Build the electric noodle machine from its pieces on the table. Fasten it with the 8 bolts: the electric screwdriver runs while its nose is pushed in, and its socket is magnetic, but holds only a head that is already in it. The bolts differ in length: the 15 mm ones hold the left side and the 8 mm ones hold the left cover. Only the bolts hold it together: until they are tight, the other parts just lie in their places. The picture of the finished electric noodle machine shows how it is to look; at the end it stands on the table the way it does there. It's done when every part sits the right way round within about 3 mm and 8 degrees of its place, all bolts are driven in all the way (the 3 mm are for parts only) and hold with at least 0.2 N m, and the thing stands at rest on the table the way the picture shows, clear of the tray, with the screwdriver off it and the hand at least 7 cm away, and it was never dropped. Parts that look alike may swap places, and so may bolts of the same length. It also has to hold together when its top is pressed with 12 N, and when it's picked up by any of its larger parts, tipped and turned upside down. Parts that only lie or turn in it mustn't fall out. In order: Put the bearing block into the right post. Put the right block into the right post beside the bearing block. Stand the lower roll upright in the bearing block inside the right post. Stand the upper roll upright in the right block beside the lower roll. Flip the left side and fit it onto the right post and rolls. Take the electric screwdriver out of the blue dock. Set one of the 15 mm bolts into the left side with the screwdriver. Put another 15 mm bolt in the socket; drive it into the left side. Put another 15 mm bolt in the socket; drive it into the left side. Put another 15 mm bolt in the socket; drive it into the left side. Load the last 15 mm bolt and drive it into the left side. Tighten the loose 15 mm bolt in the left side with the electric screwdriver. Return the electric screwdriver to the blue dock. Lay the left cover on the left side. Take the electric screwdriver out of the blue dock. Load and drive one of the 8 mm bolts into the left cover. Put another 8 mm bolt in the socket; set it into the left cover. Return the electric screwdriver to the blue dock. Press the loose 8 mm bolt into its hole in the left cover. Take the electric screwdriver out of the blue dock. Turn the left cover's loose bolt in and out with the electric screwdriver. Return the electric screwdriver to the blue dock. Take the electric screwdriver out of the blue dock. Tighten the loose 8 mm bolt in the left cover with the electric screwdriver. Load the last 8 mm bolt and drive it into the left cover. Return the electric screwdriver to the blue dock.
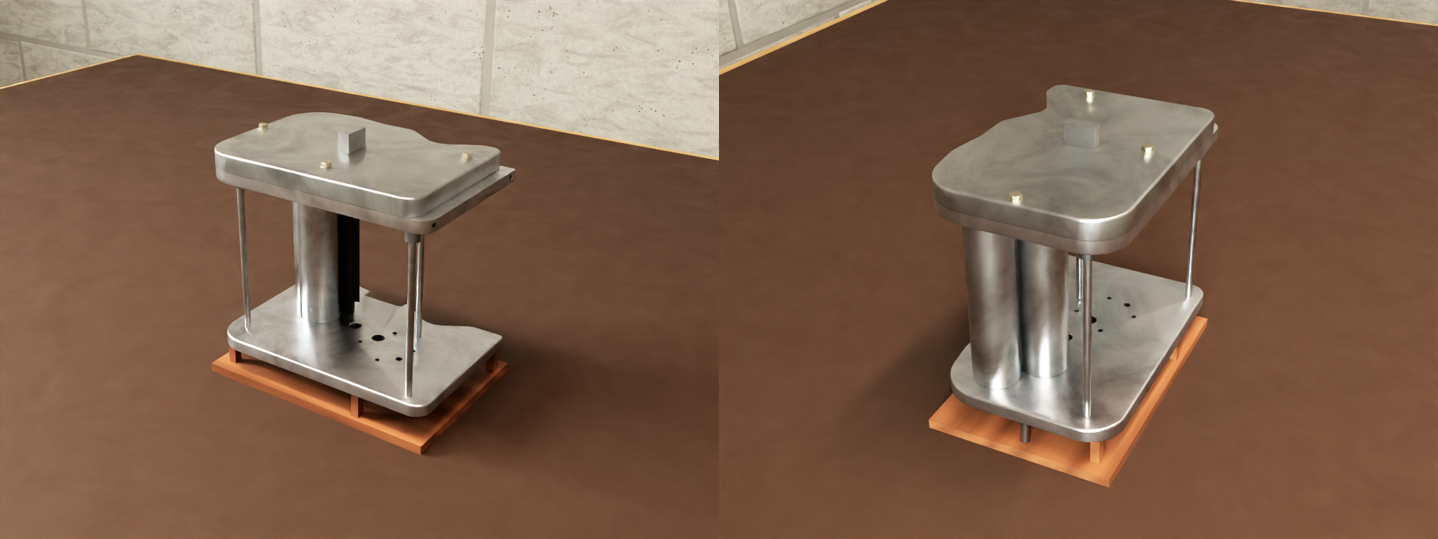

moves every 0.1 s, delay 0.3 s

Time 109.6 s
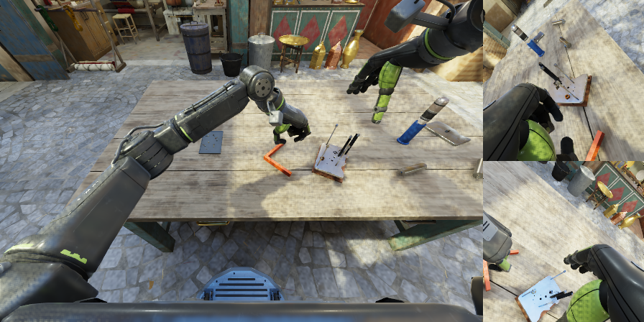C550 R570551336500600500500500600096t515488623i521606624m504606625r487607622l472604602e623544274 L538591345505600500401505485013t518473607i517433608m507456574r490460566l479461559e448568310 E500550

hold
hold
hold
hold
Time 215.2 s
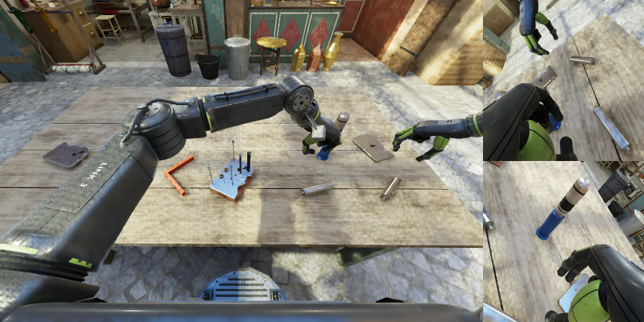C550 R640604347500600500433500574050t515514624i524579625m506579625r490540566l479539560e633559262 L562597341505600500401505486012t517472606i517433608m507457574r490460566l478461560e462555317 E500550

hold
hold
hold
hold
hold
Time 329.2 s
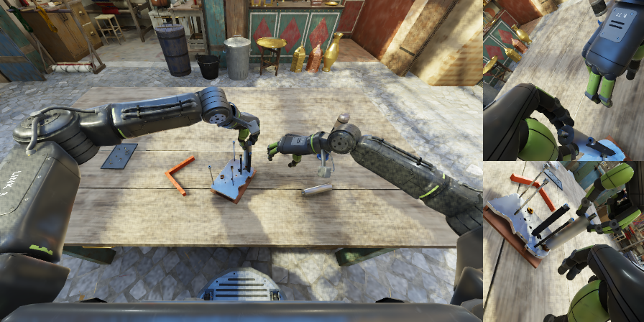C550 R535622348490596525409481536058t515510624i524583626m506583625r490540566l479539560e615583276 L506606354506600502434505425020t514477624i523442625m506441625r490457556l478458551e415558308 E500550

hold
hold
hold
hold
Lm499513493
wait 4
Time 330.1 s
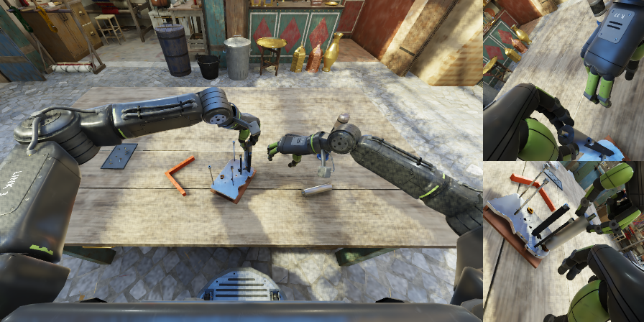C550 R535622348490596525409481536058t515510624i524583626m506583625r490540566l479539560e615583276 L506606354506600502434505425020t515476624i523442625m506441625r490457556l478458551e416558308 E500550

hold
hold
hold
hold
hold
Lt501475493
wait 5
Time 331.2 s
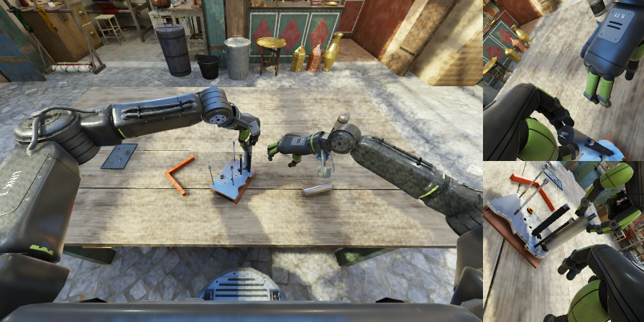C550 R535622348490596525409481536058t515510624i524583626m506583625r490540566l479539560e615583276 L506606354506600502434505425020t515477624i523442625m506441625r490457556l478458551e415558308 E500550

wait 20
Lm500513494
hold
hold
hold
hold
hold
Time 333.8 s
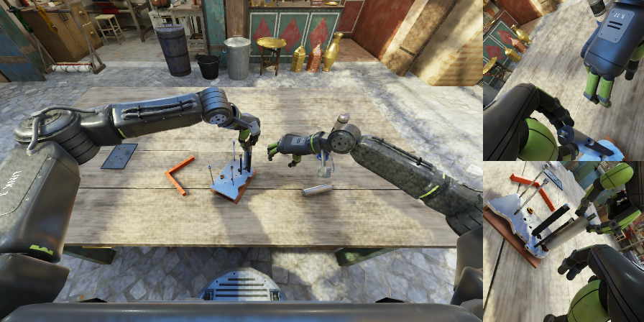C550 R535622348490596525409481536058t515510624i524583626m506583625r490540566l479539560e615583276 L506606354506600502434505425020t514477624i523442625m506441626r490457556l478458551e416558308 E500550

hold
hold
hold
hold
Lt502475492
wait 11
Lt503475493
hold
hold
hold
hold
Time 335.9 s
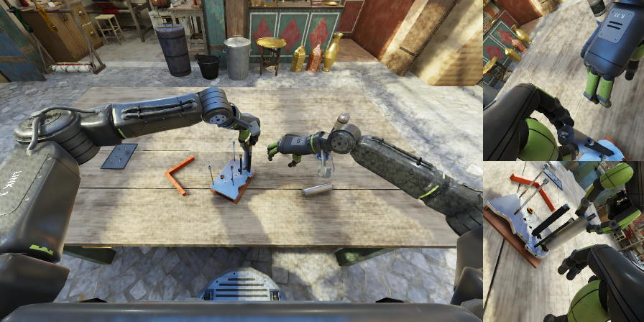C550 R535622348490596525409481536058t515510624i524583626m506583625r490540566l479539560e615583276 L506606354506600502434505425020t515477624i523442625m506441626r490457556l478458551e415558308 E500550

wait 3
L499497498500498500500
L499497497500493499500
L499498496500490499500
L499498495
L498499495
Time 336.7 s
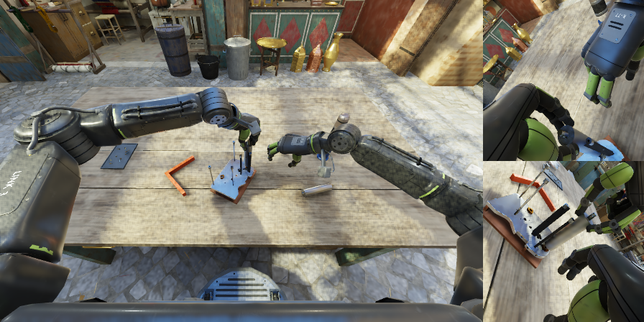C550 R535622348490596525409481536058t515510624i524583626m506583625r490540566l479539560e615583276 L506606354506600502436505423020t515477624i523442625m506441626r490457556l478458551e416558308 E500550

hold
L498500499
L498500499499500500500
hold
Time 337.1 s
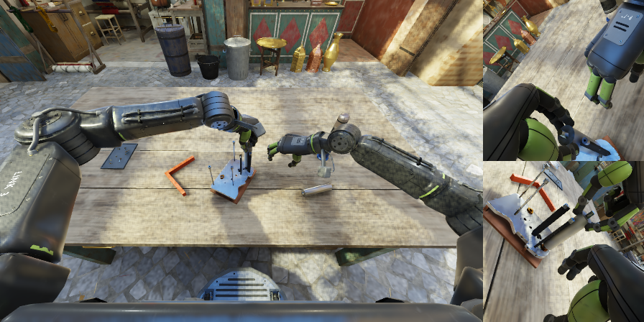C550 R535622348490596525409481536058t515510624i524583626m506583625r490540566l479539560e615583276 L506606352507600503442506419020t515477624i523442625m506441625r490457556l478458551e415559308 E500550

L498501499
hold
hold
hold
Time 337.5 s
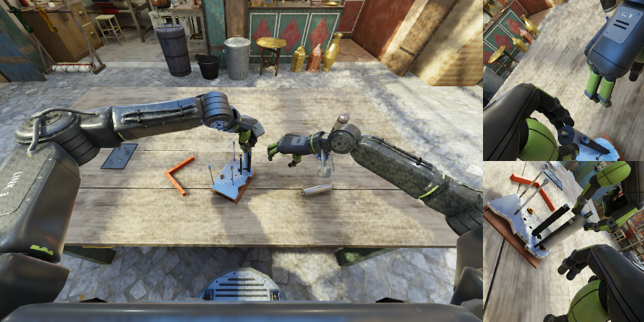C550 R535622348490596525409481536058t515510624i524583626m506583625r490540566l479539560e615583276 L506607352506600501442505419020t515477624i523442625m506441626r490457556l478458551e415559308 E500550

hold
hold
Lt502474492
hold
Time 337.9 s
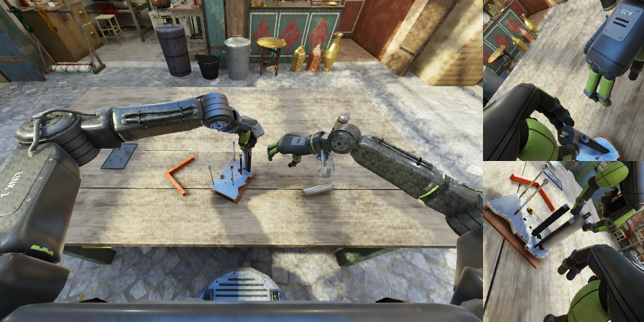C550 R535622348490596525409481536058t515510624i524583626m506583625r490540566l479539560e615583276 L506607352507600502442505419020t515477624i523442625m506441626r490457556l478458551e415559308 E500550

hold
hold
hold
L499498499499500500500
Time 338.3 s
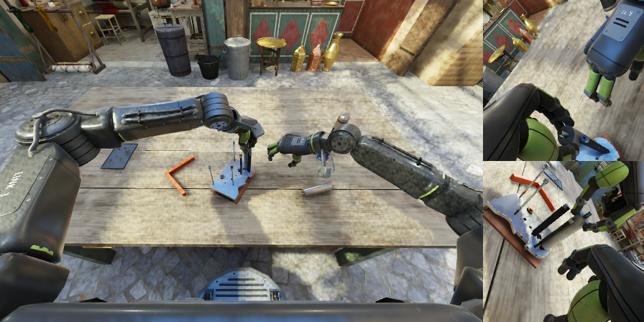C550 R535622348490596525409481536058t515510624i524583626m506583625r490540566l479539560e615583276 L506607352507600502442505419020t515477624i523442625m506441626r490457556l478458551e415559308 E500550

L498498498
L498498498499500500500
hold
L498498499501500501500
